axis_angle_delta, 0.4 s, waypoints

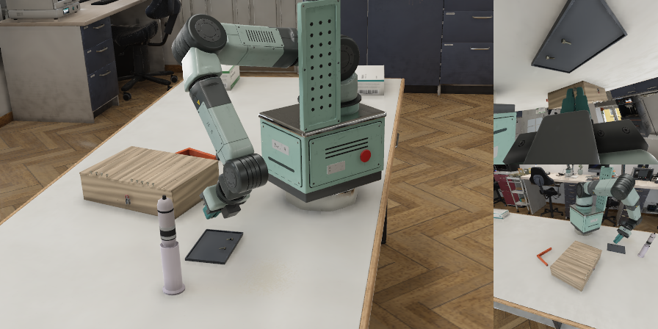R -57 361 82, 74 2 -67, -2 100 1, 6. Camera -1368 1002 772, 81 -46 -37, -51 -86 -5

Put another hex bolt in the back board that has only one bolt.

position: 3.4 1.0 1.1; rotation: 0.08 0.30 -0.95 32.6; gripper: 0.0
